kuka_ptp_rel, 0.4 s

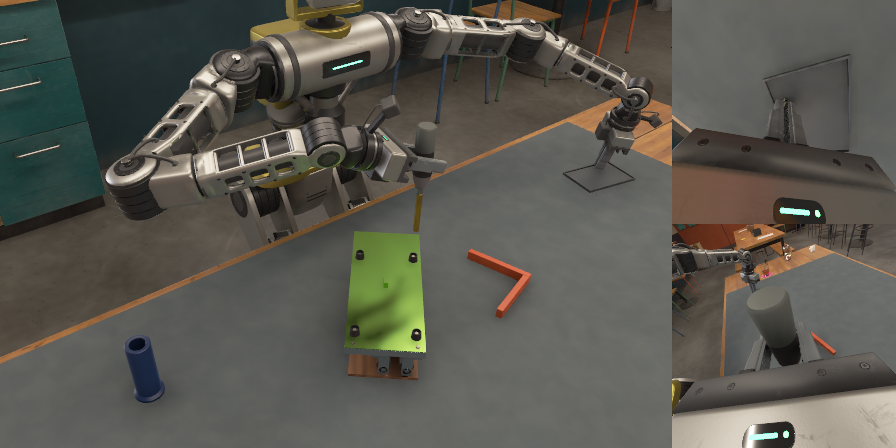R joints 66 61 -61 126 -74 35 -22, 400 -44 283, 24 91 -34, 97 -26 0, 33. L joints 67 72 -86 48 -89 81 21, 355 643 18, -18 3 -98, 70 -70 -15, 4. Torso joints 357. Base. Camera 998 -710 785, -64 50 -59, 61 79 1

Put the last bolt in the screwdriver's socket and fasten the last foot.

R: GRIP(23.1)
L: PTP_REL {A1 -1.93, A2 1.01, A3 2.21, A4 -1.98, A5 5.84, A6 -2.11, A7 -4.77}
L: GRIP(6.9)
